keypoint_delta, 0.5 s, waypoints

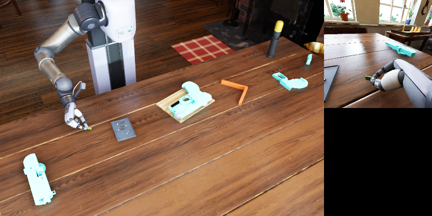R -311 859 839, 67 70 -22, -31 0 -95, 0, tips 14 34 103, 14 45 104, 6 38 53, -9 36 47. Base. Camera 884, 1 67 74, 100 -1 0

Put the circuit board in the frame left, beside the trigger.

R543431495484517537493517536t501505498i501496499m500500501r500500500 B500500500
